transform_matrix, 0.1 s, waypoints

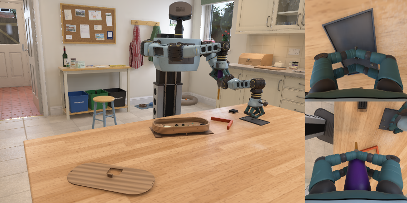R 360 160 987, 1 0 -100, 91 42 2, 0, tips 19 -5 106, 19 7 106, -19 15 108, -19 -14 108. L 512 326 772, 3 0 -100, 2 -100 0, 0, tips 19 4 108, 19 -5 108, -19 -4 107, -19 4 107. Base. Camera 1630 -737 1228, -91 32 -25, 33 94 2
right matrix: -0.424 0.906 0.014 0.360 0.906 0.424 0.005 0.160 -0.002 0.015 -1.000 0.987; gripper: 0.000; thumb: 0.019 -0.005 0.106; index: 0.019 0.007 0.106; middle: -0.019 0.015 0.108; ring: -0.019 -0.014 0.108
left matrix: 0.999 0.017 0.029 0.512 0.017 -1.000 0.001 0.326 0.029 -0.001 -1.000 0.772; gripper: 0.000; thumb: 0.019 0.004 0.108; index: 0.019 -0.005 0.108; middle: -0.019 -0.004 0.107; ring: -0.019 0.004 0.107
base: 0.000 0.000 0.000

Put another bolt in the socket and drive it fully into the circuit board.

right matrix: -0.424 0.906 0.015 0.360 0.906 0.424 0.005 0.160 -0.002 0.016 -1.000 0.987; gripper: 0.001; thumb: 0.019 0.002 0.100; index: 0.019 -0.004 0.095; middle: -0.019 -0.001 0.095; ring: -0.019 0.001 0.096
left matrix: 0.999 0.023 0.028 0.512 0.023 -1.000 0.005 0.326 0.028 -0.005 -1.000 0.779; thumb: 0.019 -0.001 0.104; index: 0.019 0.003 0.102; middle: -0.019 0.003 0.102; ring: -0.019 -0.003 0.102
